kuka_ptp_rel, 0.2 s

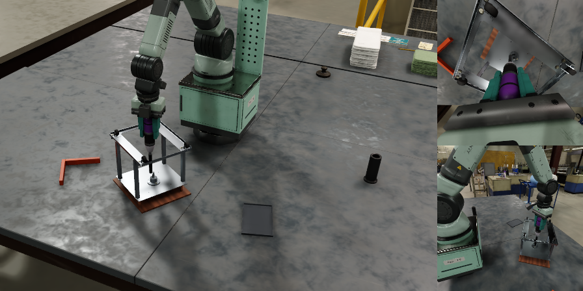R joints 5 30 1 114 -1 36 -15, 437 -58 213, 0 0 -100, -21 98 0, 33. Camera 1627 648 1026, -79 -31 -53, -39 92 4

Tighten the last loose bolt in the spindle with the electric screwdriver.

PTP_REL {A1 -0.01, A2 0.48, A3 -0.01, A4 0.08, A5 -0.02, A6 -0.56, A7 0.01}
GRIP(0.0)
